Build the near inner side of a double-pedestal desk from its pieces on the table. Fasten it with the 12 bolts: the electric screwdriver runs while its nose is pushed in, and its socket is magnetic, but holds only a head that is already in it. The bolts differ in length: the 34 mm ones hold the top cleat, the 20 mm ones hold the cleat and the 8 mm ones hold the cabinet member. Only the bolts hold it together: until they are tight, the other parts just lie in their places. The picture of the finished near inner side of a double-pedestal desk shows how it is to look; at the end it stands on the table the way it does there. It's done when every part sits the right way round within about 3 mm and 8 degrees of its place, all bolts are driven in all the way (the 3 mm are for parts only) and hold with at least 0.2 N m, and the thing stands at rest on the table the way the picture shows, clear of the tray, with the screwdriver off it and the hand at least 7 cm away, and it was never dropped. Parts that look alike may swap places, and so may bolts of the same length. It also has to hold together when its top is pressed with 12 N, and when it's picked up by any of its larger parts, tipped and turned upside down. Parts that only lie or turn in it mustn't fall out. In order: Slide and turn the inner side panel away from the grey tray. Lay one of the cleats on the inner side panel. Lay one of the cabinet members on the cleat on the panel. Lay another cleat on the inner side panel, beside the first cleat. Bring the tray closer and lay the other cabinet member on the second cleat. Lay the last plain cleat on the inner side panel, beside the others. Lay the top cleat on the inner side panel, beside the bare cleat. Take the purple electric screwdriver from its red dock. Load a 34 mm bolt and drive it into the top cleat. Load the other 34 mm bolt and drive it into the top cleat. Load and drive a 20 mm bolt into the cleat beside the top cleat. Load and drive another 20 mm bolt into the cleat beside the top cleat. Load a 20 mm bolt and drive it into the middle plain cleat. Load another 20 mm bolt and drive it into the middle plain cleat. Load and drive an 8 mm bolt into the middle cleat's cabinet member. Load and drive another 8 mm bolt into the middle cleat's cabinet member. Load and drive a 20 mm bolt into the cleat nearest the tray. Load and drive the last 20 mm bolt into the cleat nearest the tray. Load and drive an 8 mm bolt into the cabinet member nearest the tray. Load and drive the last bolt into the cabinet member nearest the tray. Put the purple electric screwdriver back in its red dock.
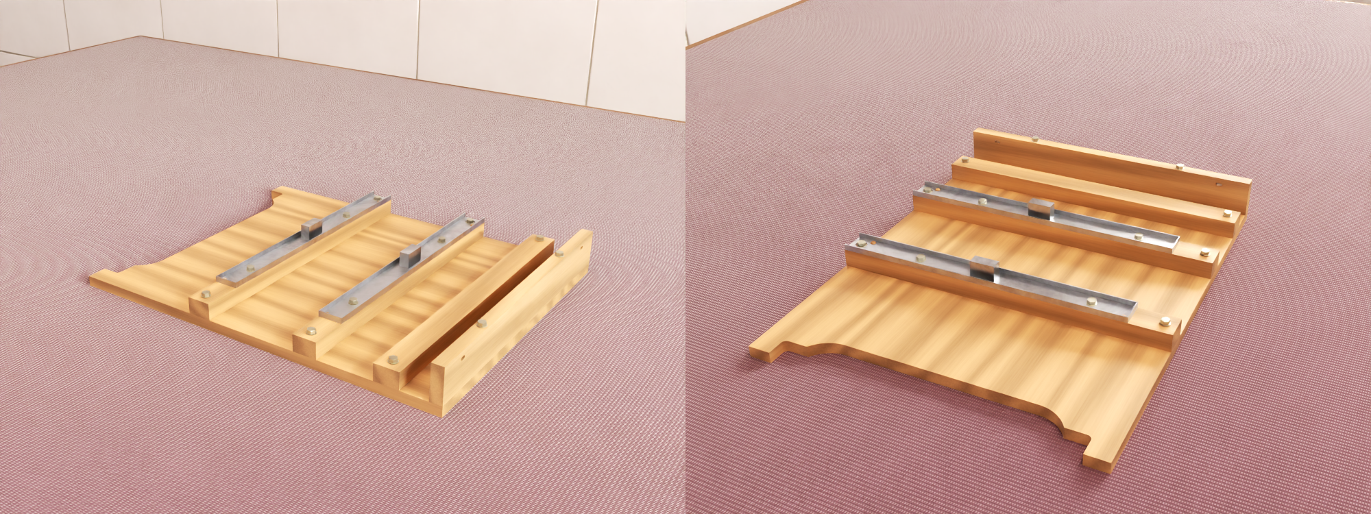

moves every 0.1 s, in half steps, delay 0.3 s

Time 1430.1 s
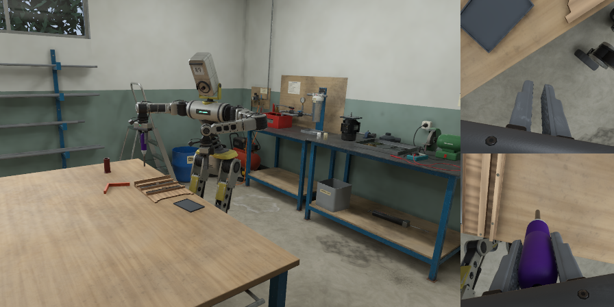C515 R363620763499600500411499546033e346573833 L469636682500600501517499599012e539570691

R508498481500496500500 L522500501500496500500
R504496491 L512500501
R503498497498498500500 L504500501500498500500
R500498498
R500498500
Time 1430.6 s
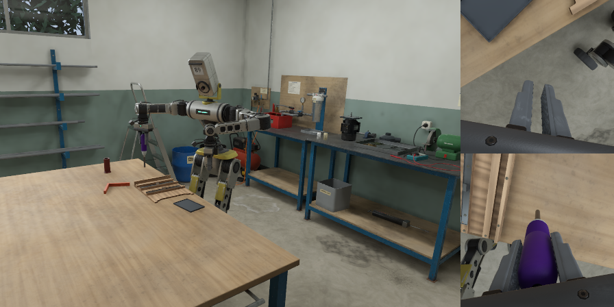C515 R365620758499600500410499543033e346574828 L474636682500600501513499599012e545570693

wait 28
R498498502500502500500
R490496506500506500500
R479494512500512500500
R463490518500522500500
R449488525500532500500
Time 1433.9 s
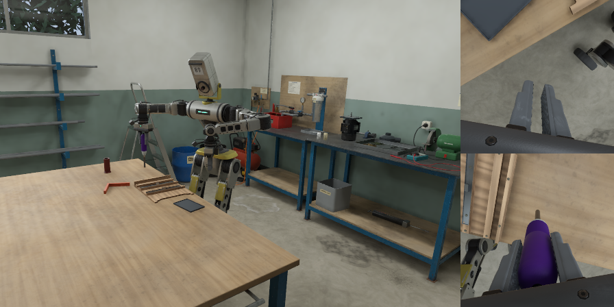C515 R365620758499600499410500543033e346574829 L474636682500600501512499599012e545570693

R433486532500542500500
R422484538500548500500
R415484542500552500500
R412484544502554500500
R410484543502554500500
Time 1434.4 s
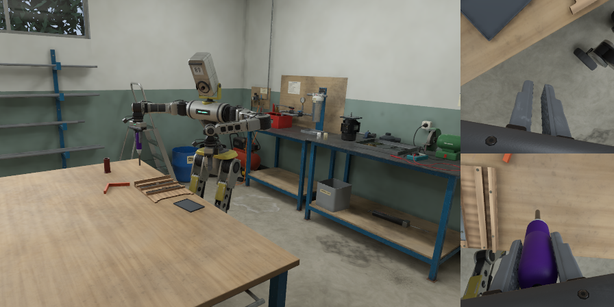C515 R354618764499600499422500563033e347573836 L474636682500600501512499599012e545570693

R409482541500554502500
R411480541500554502500
R411480541500554500500
R413480542500554500500
R413480542502554502500
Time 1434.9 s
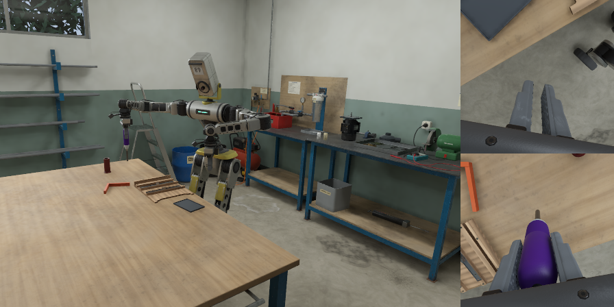C515 R328614776499600500466500594033e349571845 L474636682500600501512499599012e545570693

R415480542502554502500
R417486539500550502500
R427494535500544502500e494490480
R439502527500536502500
R457510519502526502500
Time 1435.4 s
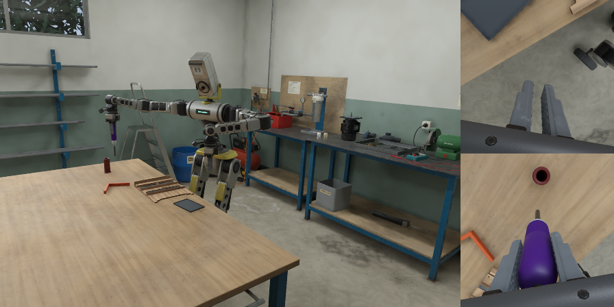C515 R307610786499600501511499599033e348570843 L474636682500600501512499599012e545570693

R473520512502516500500
R487524505
R496528501500502500500
R500530498
R500534498
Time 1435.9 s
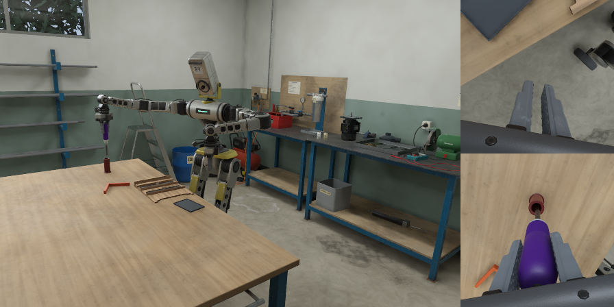C515 R292612794499600501541499591033e347570839 L474636682500600501512499599012e545570693

R500536498
R502538500
R502540500
R500542498
R500542498
